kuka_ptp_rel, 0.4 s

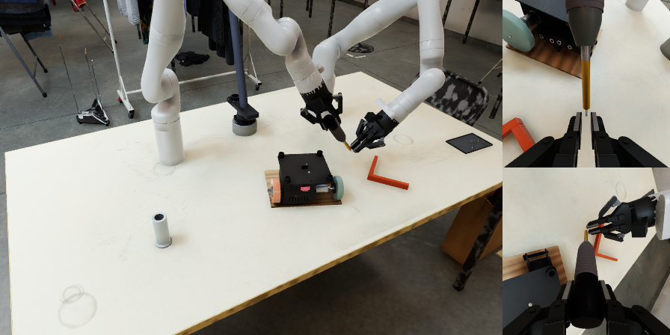R joints 17 24 -32 107 -2 24 103, 408 81 221, 17 49 -85, 53 69 50, 33. L joints -32 47 -25 112 -24 50 121, 389 242 76, -23 -63 -74, -97 9 22, 12. Camera 1190 -627 787, -71 39 -59, 48 88 1

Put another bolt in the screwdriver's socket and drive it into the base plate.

R: PTP_REL {A1 -0.88, A2 -3.01, A3 0.56, A4 -3.12, A5 1.09, A6 7.23, A7 -0.21}
R: GRIP(23.6)
L: PTP_REL {A1 -2.43, A2 -8.88, A3 3.55, A4 5.79, A5 -4.45, A6 -4.47, A7 -3.93}
